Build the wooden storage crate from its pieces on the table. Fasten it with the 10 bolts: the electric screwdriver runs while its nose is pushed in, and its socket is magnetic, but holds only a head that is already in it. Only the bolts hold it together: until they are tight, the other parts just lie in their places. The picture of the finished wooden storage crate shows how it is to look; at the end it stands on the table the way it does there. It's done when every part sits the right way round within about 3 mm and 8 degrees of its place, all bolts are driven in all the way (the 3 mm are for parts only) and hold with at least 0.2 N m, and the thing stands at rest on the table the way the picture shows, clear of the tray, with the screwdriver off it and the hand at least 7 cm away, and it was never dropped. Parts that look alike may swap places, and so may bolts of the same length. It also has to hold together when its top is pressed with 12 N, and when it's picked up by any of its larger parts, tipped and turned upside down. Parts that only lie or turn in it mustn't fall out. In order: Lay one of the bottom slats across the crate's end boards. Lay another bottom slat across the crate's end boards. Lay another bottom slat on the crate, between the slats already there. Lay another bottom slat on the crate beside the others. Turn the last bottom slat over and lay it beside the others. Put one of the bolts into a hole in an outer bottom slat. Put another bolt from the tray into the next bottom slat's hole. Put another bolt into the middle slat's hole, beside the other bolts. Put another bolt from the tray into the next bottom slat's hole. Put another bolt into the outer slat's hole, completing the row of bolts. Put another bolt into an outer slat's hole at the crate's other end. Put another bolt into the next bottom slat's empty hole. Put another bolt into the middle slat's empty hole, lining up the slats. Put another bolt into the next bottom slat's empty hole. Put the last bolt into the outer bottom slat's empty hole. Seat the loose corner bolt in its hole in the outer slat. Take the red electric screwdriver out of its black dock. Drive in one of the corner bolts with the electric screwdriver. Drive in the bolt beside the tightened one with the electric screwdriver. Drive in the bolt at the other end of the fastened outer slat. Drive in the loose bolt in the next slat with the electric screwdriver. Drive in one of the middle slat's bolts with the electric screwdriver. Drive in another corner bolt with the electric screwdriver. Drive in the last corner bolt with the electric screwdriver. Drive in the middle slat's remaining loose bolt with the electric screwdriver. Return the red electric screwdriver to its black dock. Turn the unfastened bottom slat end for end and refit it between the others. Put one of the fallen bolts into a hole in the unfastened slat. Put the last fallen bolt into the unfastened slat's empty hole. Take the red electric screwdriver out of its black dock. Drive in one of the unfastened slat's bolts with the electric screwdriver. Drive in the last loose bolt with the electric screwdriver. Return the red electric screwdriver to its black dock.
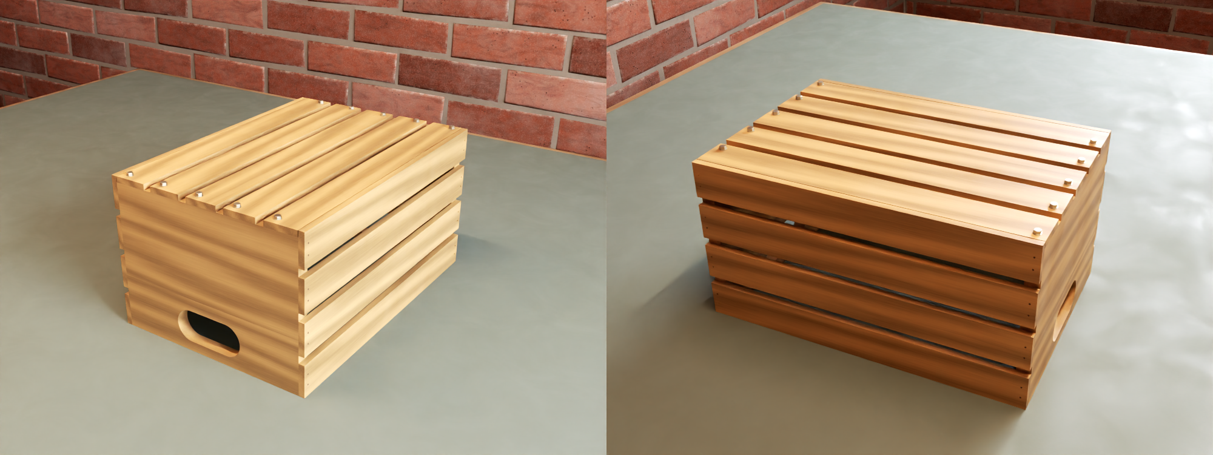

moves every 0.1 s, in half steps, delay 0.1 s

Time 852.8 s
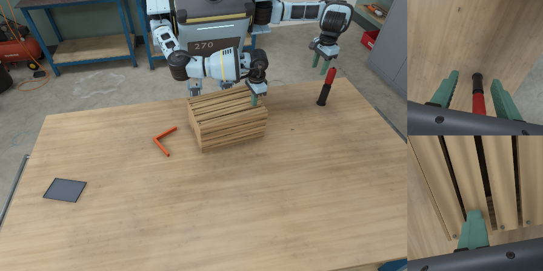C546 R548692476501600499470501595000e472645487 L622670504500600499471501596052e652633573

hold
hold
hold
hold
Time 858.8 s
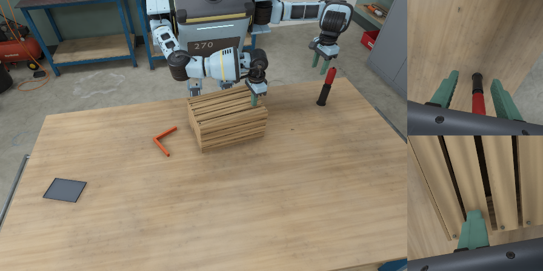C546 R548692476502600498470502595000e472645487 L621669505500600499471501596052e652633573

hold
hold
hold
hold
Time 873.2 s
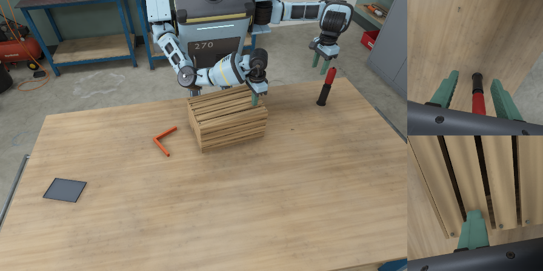C546 R549692477502600497468503595000e481668498 L622670505500600499471501596052e652633573

hold
hold
hold
hold
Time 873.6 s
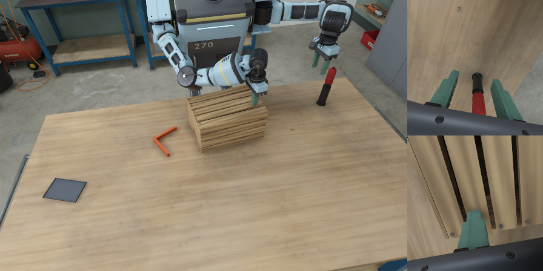C546 R549692477502600498468503595000e481668498 L622670505500600499471501596052e652633573

hold
hold
hold
hold
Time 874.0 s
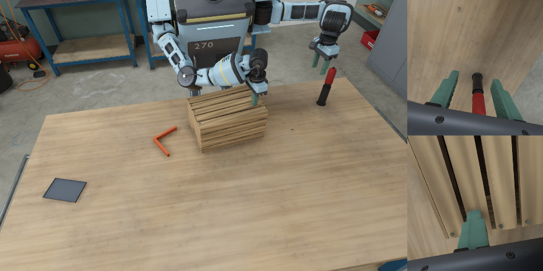C546 R549692477502600498468503595000e481668498 L622670505500600499471501596052e652633573

hold
hold
R490544501
R489544505
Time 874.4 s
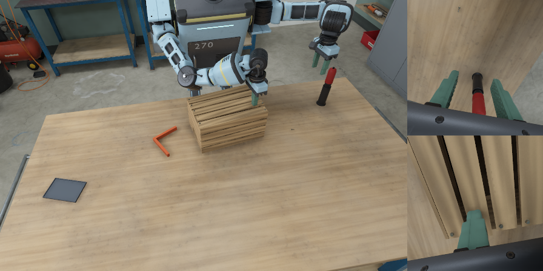C546 R549692477502600497468503595000e481668498 L622670505500600499471501596052e652633573

hold
R489544505
R490544501
R492544497
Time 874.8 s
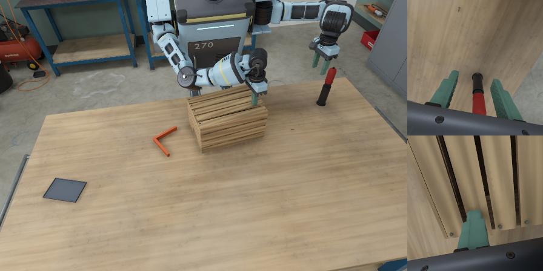C546 R549692477502600497468504595000e480669498 L622670504500600499471501596052e652633573

R493544491
R494544487
hold
hold
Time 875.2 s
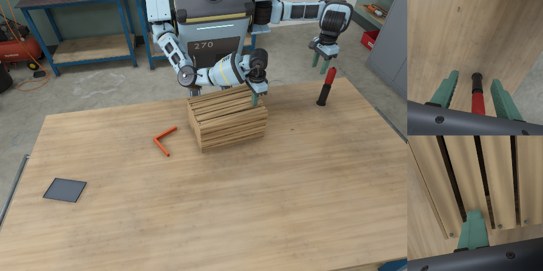C546 R549692477502600499468502595000e481668498 L621669505500600499471501596052e651633573

R493544491
R491544495
R490544499
R489544505
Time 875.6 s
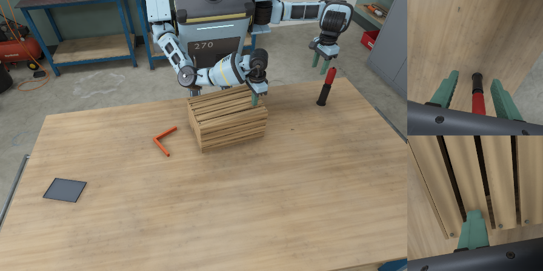C546 R549692477502600498468502595000e481668498 L622670505500600499471501596052e652633573

hold
hold
R490544501
R492544497
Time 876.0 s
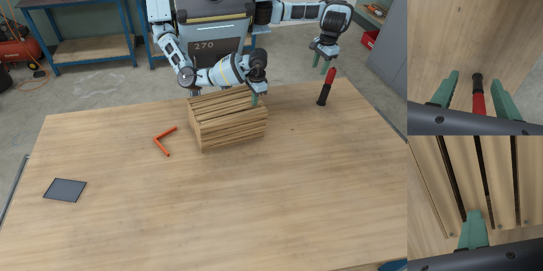C546 R549692477502600497468504595000e480669498 L622670504500600499471501596052e652633573

R493544491
R494544487
hold
hold
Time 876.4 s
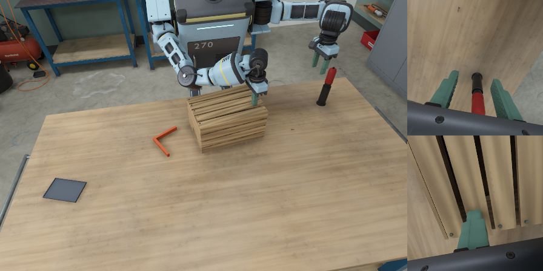C546 R549692477502600498468502595000e481668498 L621669505500600499471501596052e651633573

R493544491
R491544495
R490544499
R488544503
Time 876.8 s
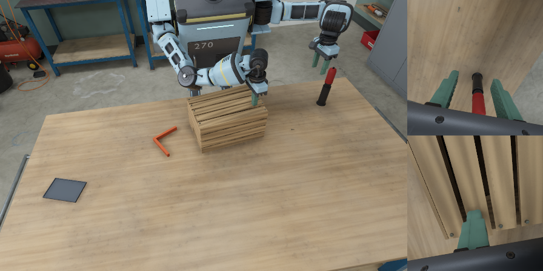C546 R549692477502600498469502595000e481668498 L622670505500600499471501596052e652633573

R489544505
hold
R490544501
R491544495
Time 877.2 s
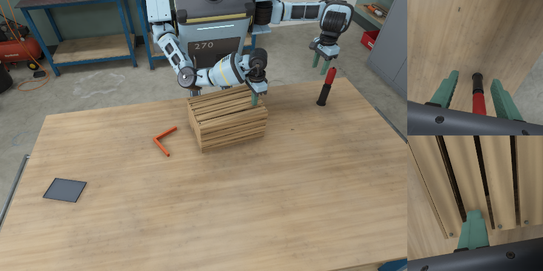C546 R549692477502600497468504595000e481669498 L622670504500600499471501596052e652633573

R493544491
R494544487
R494544487
hold
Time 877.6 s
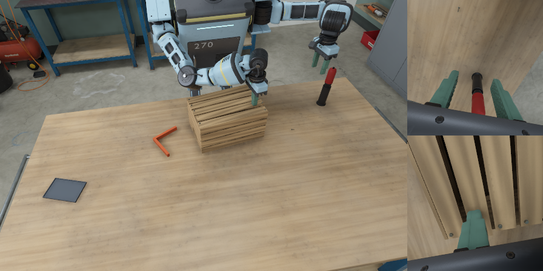C546 R549692477502600499468502595000e481669498 L621669505500600499471501596052e651633573

R493544491
R491544495
R490544499
R488544503
